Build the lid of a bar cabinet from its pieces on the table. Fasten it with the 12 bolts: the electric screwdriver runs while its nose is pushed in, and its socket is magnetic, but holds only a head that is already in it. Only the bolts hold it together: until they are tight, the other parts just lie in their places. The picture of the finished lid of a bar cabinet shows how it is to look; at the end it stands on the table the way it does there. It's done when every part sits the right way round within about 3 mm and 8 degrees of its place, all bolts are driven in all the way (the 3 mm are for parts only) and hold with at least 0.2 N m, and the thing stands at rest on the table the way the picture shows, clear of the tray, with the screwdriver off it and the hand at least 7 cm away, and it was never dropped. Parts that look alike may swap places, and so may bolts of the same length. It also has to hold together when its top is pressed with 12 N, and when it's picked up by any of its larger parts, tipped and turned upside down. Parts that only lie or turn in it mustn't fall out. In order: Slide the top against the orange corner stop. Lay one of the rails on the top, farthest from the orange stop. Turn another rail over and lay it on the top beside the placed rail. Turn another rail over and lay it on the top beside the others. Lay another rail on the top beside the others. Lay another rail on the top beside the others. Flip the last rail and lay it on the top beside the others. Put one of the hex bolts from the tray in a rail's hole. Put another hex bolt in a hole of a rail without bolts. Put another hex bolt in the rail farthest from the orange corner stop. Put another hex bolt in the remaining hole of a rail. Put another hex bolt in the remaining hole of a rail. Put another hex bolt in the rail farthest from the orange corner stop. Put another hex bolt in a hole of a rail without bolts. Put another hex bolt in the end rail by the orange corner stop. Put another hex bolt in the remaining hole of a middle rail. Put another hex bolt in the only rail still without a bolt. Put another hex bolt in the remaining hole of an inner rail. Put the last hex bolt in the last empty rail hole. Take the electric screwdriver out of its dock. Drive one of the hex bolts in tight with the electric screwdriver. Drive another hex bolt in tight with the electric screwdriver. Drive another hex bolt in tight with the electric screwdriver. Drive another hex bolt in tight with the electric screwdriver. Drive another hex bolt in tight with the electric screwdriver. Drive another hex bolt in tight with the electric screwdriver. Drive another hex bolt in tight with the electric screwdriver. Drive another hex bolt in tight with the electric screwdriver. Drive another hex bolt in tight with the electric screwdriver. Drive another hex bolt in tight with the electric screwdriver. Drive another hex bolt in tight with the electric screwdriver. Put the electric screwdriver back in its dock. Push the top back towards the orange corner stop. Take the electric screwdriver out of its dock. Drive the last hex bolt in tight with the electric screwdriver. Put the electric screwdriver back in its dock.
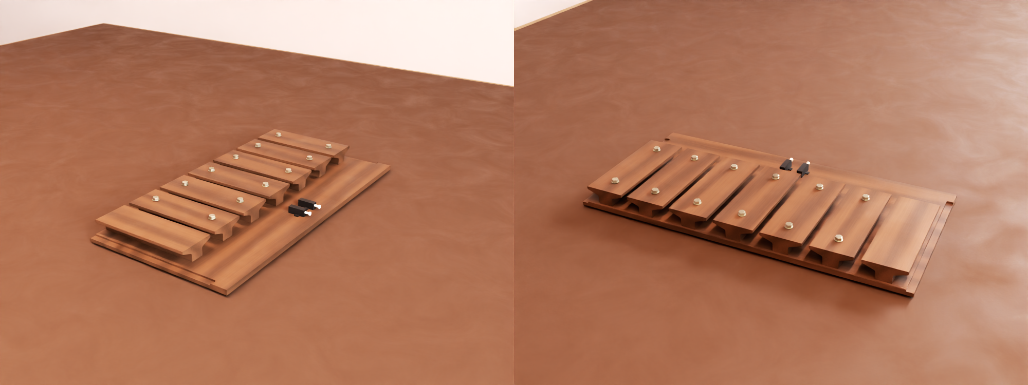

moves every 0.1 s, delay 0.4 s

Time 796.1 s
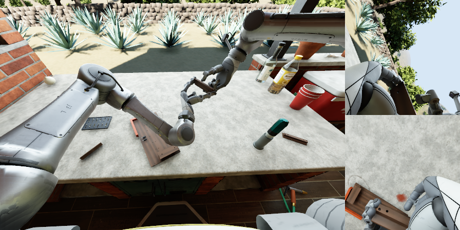C546 R531566360414534462531594515030t514519623i516583623m507547580r489544571e621511304 L530565359578467553556498417100t509507634i526391636m507392636r489453560e435549333

Lt500485503
Lt500485503
Lt500485503
Lt500485503
Lt500485503
Lt500485503
Lt500485503
Lt500485503i498507502
Lt500485503
Lt500486503
Lt500486503i499509502
Lt500486503
Lt500485503
Lt500485503i499507502
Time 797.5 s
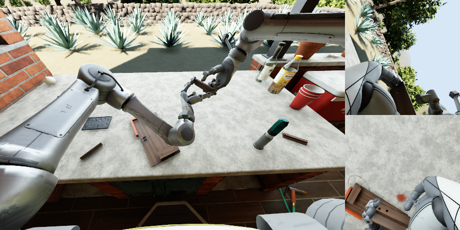C546 R531566360414534462531594515030t514519623i516583623m507547580r489544571e621511304 L530565359578467553556498417100t509507634i526390635m507391636r489453560e435549333

Lt500485503
Lt500486503i499508502
Lt500486503i499509502
Lt500486503
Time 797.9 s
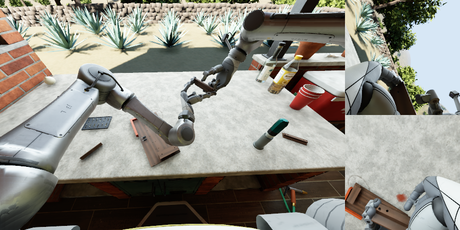C546 R531566360414534462531594515030t514519623i516583623m507547580r489544571e621511304 L530565359578467553556498417100t509508634i526391636m507392636r489453560e435549333

Lt500485503
Lt500485503
Lt500486503
Lt500486503m500506501
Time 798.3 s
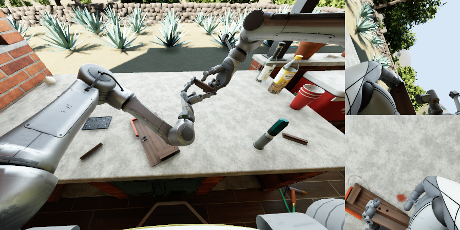C546 R531566360414534462531594515030t514519623i516583623m507547580r489544571e621511304 L530565359578467553556498417101t509507634i526390636m507392636r489453560e435549333

Lt500486503
Lt500485503
Lt500485503
Lt500486502
Lt500486502
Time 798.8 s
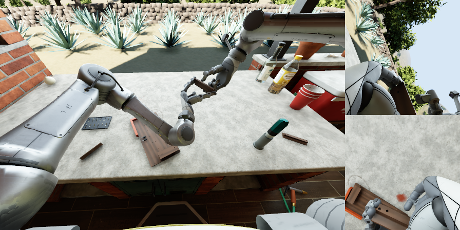C546 R531566360414534462531594515030t514519623i516583623m507547580r489544571e621511304 L530565359578467553556498417100t509507634i526391636m507392636r489453560e435549333

Lt500486502
Lt500486502
Lt500486502
Lt500486502
Lt500486502
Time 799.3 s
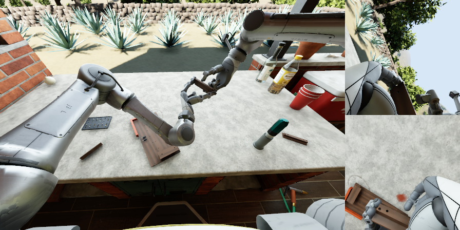C546 R531566360414534462531594515030t514519623i516583623m507547580r489544571e621511304 L530565359578467553556498417100t509507634i526390636m507392636r489453560e435549333

Lt500486503
Lt500486503
Lt500486502
Lt500486502
Lt500486502
Lt500486502
Lt500486502
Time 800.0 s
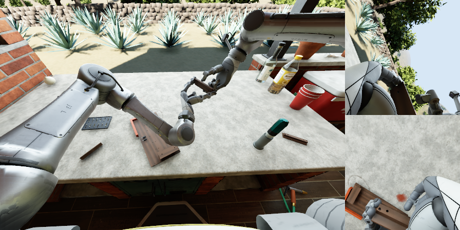C546 R531566360414534462531594515030t514519623i516583623m507547580r489544571e621511304 L530565359578467553556498417100t509507634i526391636m507392636r489453560e435549333

Lt500486502
Lt500486502
Lt500486502
Lt500486502
Lt500486503
Lt500486503
Lt500486502
Lt500486502
Lt500486502
